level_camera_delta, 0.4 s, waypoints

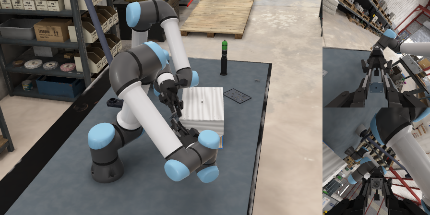R 16 894 1297, -37 -16 92, -65 -66 -37, 30. L 13 862 1356, 22 34 -92, -64 -66 -40, 30. Camera 1143, -3 53 85, 100 6 0

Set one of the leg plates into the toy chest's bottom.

R493496517499500499496 L500500500500500500492
